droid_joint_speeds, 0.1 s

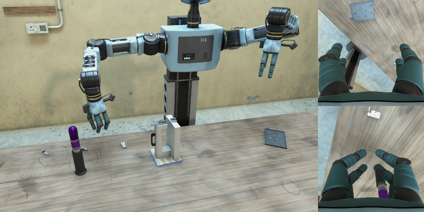R joints 64 88 -72 89 92 -83 -29, 407 -528 147, -1 5 -100, 87 48 1, 17, tips 19 -17 131, 19 17 131, -19 17 131, -19 -16 131. L joints 116 50 -91 101 -70 104 14, 446 207 363, 0 0 -100, 77 -64 0, 112, tips 19 66 131, 19 -66 131, -19 -66 131, -19 66 131. Torso joints 685. Base. Camera 1327 -470 709, -87 19 -46, 22 98 0

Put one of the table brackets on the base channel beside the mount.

[-0.18, 0.07, -0.07, -0.20, 0.04, 0.31, 0.93, 0.85, 0.000, 0.000, 0.000, 0.000, 0.000, 0.000, 0.000, 0.000, 0.000, 0.000, 0.000, 0.000, 0.00, 0.00, 0.00, 0.00, 0.00, 0.00, 0.00, 0.00, 0.000, 0.000, 0.000, 0.000, 0.000, 0.000, 0.000, 0.000, 0.000, 0.000, 0.000, 0.000, 0.000, 0.000, 0.000, 0.00]
